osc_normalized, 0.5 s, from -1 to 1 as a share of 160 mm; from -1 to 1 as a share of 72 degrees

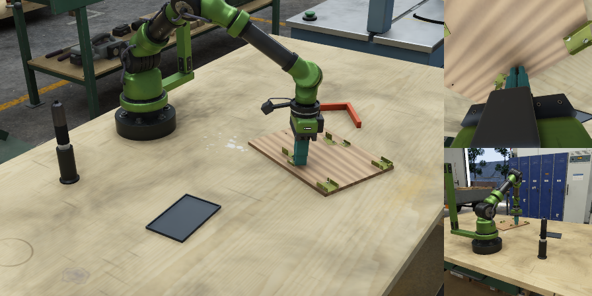R 467 50 785, -3 -2 -100, 64 -77 0, 6. Camera 1064 -1059 1503, -53 70 -48, 80 59 -2

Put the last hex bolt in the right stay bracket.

[0.006, -0.001, -0.006, 0.000, 0.000, 0.000, 1.00]
